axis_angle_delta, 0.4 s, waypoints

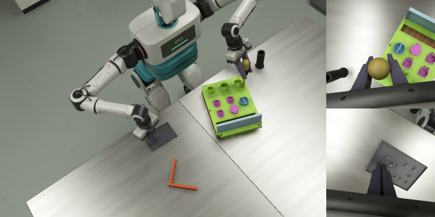R 381 -370 30, 5 3 -100, -29 96 2, 2. L 453 162 174, 37 10 -93, 26 -97 0, 35. Base. Camera 1211 -631 1663, -49 21 -85, 58 80 -14

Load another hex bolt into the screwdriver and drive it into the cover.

right position: 1.2 6.0 2.3; rotation: 0.42 0.23 -0.88 28.9; gripper: 0.0
left position: 0.0 0.0 -0.9; rotation: -0.84 0.53 -0.13 0.2; gripper: 2.4
base: 0.0 0.0 0.0
